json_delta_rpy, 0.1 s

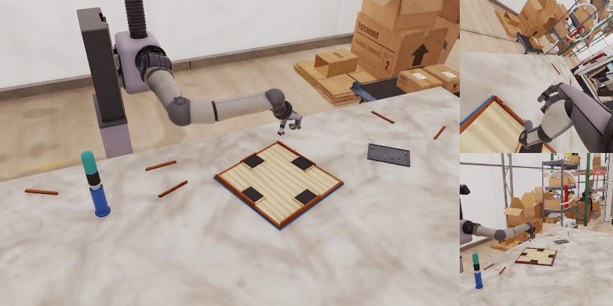R 470 -457 94, 0 1 -100, 96 28 0, 27, tips 13 12 92, 13 67 92, 5 37 63, -8 33 55. Base. Camera -139 -1492 914, 27 74 -61, 94 -35 0

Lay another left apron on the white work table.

{"arm": {"position": {"x": 0.0, "y": -0.6, "z": 0.2}, "rotation": {"roll": 0.0, "pitch": 0.1, "yaw": -0.3}, "grip": 0.20}}
